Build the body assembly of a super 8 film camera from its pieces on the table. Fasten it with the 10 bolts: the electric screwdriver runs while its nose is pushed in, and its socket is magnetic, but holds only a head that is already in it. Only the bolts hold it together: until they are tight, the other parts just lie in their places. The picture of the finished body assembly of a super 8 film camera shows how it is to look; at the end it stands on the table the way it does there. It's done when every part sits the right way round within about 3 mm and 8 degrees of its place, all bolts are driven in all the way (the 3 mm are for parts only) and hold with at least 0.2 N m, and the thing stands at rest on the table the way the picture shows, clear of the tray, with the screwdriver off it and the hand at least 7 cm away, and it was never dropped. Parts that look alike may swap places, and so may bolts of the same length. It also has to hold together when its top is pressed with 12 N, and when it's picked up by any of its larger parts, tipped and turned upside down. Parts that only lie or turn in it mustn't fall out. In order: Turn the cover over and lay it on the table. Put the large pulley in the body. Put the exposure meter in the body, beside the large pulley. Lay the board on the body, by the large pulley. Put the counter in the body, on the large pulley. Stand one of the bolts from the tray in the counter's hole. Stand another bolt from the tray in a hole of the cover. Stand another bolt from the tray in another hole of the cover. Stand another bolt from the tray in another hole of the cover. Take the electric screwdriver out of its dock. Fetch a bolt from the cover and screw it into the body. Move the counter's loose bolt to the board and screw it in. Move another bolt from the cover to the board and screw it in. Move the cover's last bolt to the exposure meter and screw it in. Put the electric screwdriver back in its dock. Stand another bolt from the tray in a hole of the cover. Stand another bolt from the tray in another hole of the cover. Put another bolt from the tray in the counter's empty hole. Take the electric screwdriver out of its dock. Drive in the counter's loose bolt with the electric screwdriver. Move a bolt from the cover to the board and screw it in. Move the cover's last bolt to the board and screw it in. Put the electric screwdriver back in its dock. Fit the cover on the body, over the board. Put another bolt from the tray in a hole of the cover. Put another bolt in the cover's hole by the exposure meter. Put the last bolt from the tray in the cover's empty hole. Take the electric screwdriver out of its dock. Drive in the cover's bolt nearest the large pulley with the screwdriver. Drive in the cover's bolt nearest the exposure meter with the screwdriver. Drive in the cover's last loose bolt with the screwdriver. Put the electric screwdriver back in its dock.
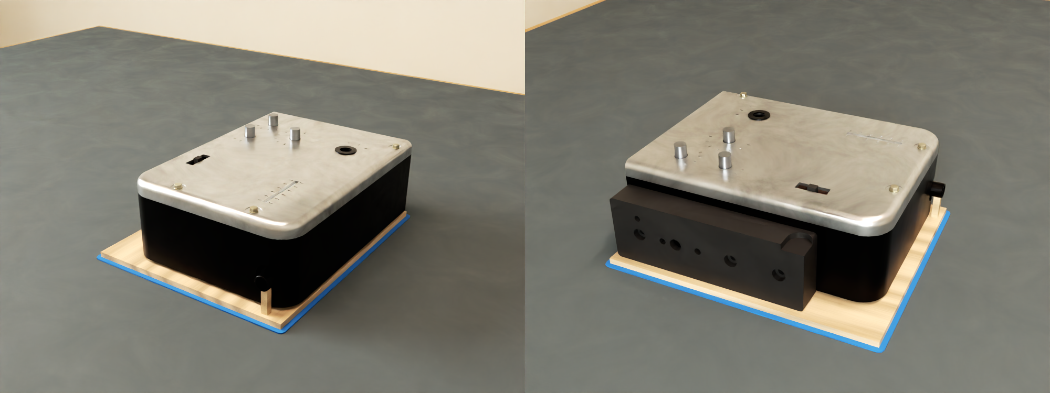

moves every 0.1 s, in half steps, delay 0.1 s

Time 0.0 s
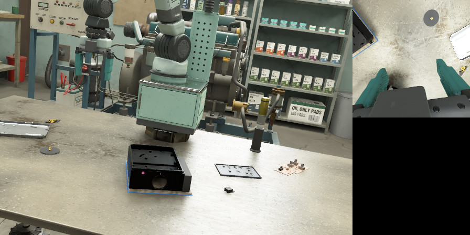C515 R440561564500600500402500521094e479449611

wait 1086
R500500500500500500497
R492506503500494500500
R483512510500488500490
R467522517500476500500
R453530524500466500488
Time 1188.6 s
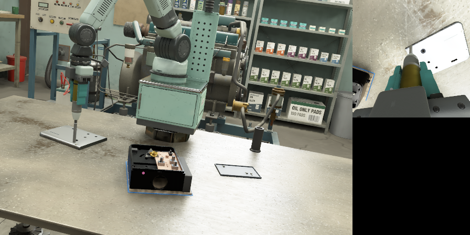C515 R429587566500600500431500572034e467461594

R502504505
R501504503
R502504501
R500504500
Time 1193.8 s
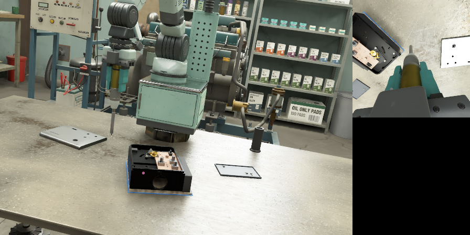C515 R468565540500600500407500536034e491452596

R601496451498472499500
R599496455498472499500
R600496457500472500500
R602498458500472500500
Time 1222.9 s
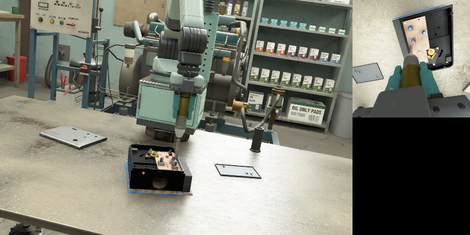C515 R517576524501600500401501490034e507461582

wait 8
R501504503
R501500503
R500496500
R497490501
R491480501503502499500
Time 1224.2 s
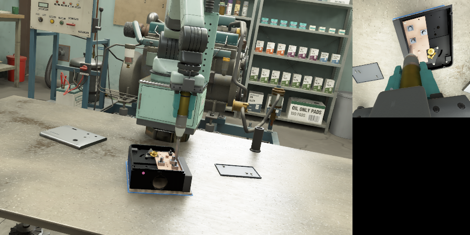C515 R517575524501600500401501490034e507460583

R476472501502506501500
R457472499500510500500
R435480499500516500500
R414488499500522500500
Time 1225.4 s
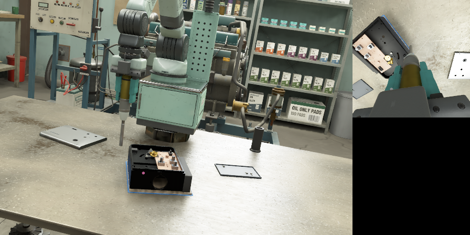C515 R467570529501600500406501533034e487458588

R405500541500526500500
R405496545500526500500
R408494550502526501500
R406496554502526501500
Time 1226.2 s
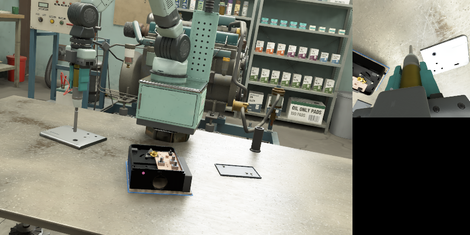C515 R427569551500600500425500566034e471458596

R424498574500526500500
R426496578500526500500
R429494581500526500500
R433494583500524500500
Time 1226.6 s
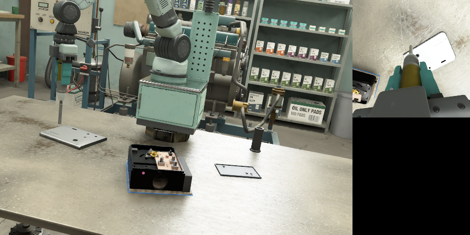C515 R411569567500600500440500580034e464459601

R437498584502524501500
R442502582502524501500
R449510576500522500500
R459520561500518500500
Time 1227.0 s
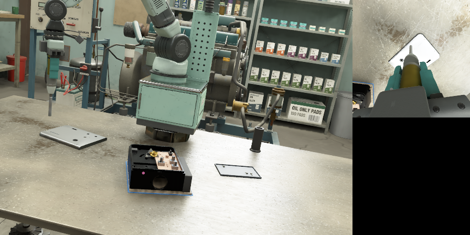C515 R398569585501600500455500589034e457461606

R472530542500512500500
R485542526500508500500
R494546510
R498546506
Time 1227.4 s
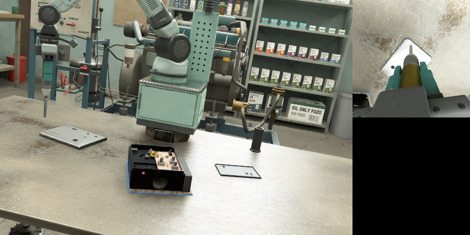C515 R392577593501600500463500593034e451465607

R499536502
R500524500
R501512498
hold
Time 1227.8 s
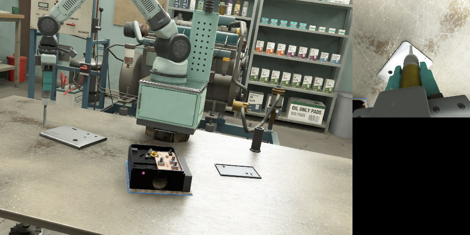C515 R392585593501600500463500593034e448468606

hold
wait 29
R502500501
R506504502
R507506503
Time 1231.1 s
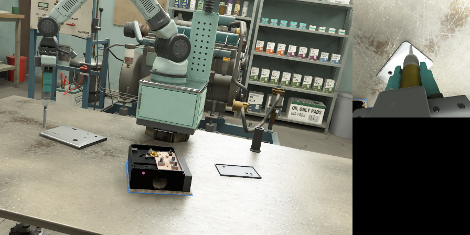C515 R392585593501600500463500593034e448468606

R509508504
R509508504
R504508502
R500506500
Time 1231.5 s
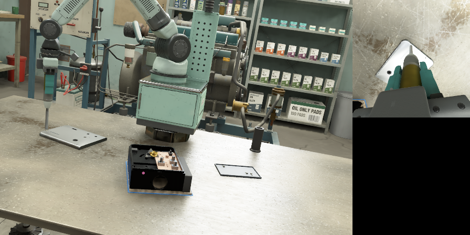C515 R394588594501600500463500593034e447468606

R500504500
R502506501
R502508501
R502510501
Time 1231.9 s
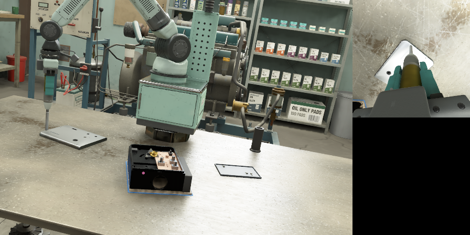C515 R394588594501600500463500593034e447469606

R502510501
hold
hold
R502506501
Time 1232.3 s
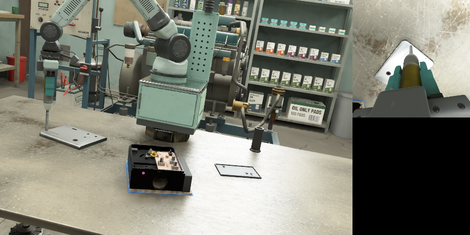C515 R394589594500600500463500593034e447469605

hold
hold
hold
hold
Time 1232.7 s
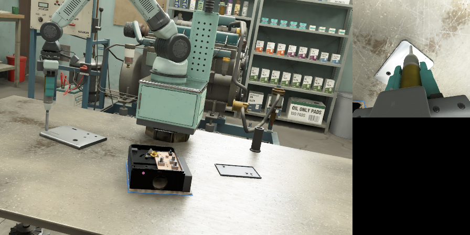C515 R394589594500600500463500593034e447469606

hold
hold
hold
hold
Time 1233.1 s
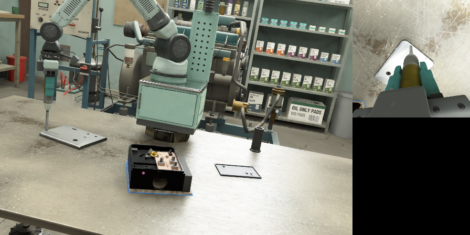C515 R394589594500600500463500593034e447469606

hold
hold
hold
hold
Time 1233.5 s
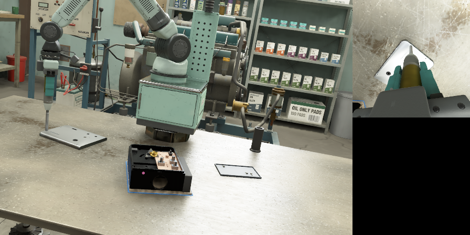C515 R394589594500600500463500593034e447469606

hold
hold
hold
hold
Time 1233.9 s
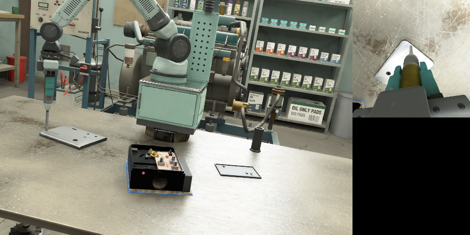C515 R394589594500600500463500593034e447469606

hold
hold
R502504501
R500502500
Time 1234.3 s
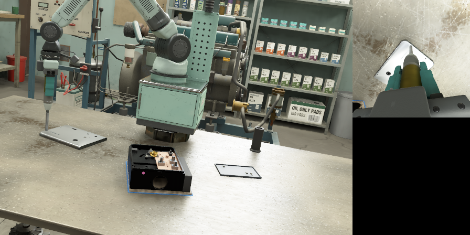C515 R394589594500600500463500593034e447469606

R500498500
R500494500
R502488501
R500480500
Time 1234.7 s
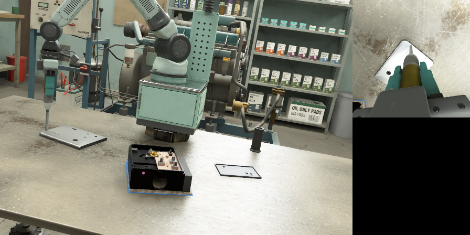C515 R394587594501600500463500593034e447468606

R500470500
R501462498
R501452498
R499442497
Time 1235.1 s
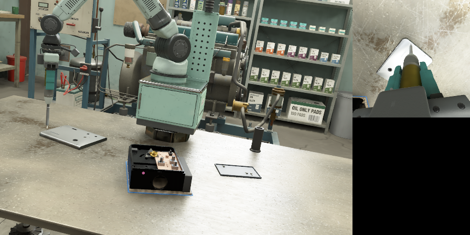C515 R394580594501600500463500593034e451464607

R502438490500498500500
R508440480500494500500
R518452462500490500500
R526468444500486500500
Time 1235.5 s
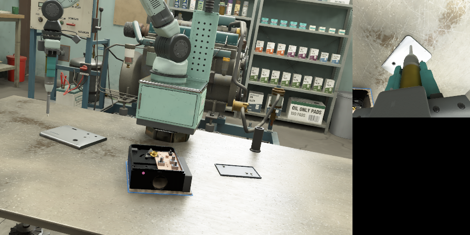C515 R397567588501600500458500591034e458459608

R536482424500480500500
R545494413500476500500
R551498409500474500500
R551498413500474500500
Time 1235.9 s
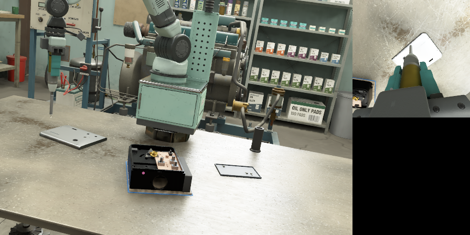C515 R407566570500600501442500582034e463459602

R555498410498476499500
R559498410498476499500
R562500413500476500500
R568500416500476500500
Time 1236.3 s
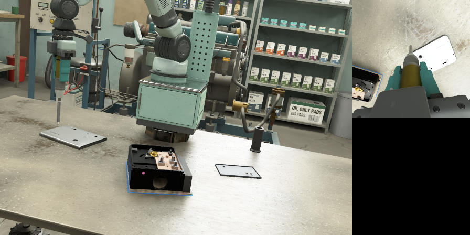C515 R420566551501600500428500570034e468460596

R574496420500476500500
R577492424500474500500
R578496428498476499500
R582500428498476499500
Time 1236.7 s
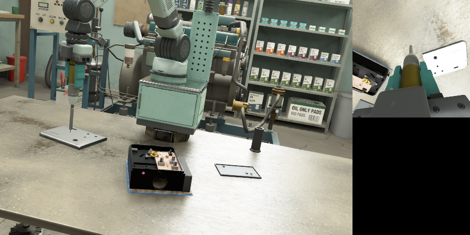C515 R437566535501600500417501556034e475461590

R582500432500476500500
R585500436500476500500
R591500438500476500500
R589498442500476500500
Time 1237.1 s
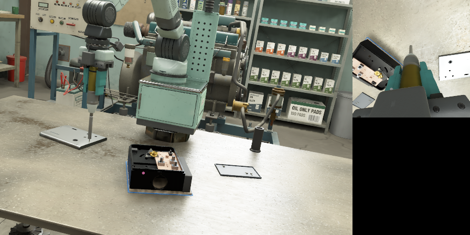C515 R453566523500600500409500542034e482462584

R592496445500476500500
R594496451498476499500
R597496454498478499500
R603496456500476500500
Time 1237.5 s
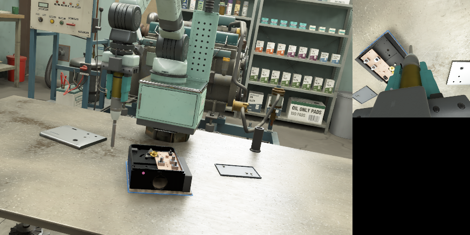C515 R474566512500600500403500525034e490464579

R600498462500476500500
R601500466498478499500
R597500471500478500500
R596500473500478500500
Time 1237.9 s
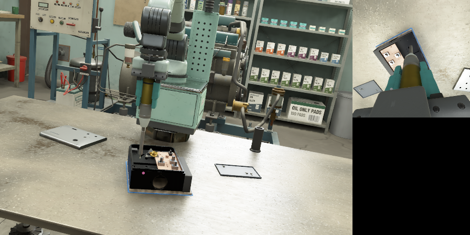C515 R498566504500600501400500506034e499467575

R580506479500482500500
R563510485498486499500
R536510491
R517508496500496500500
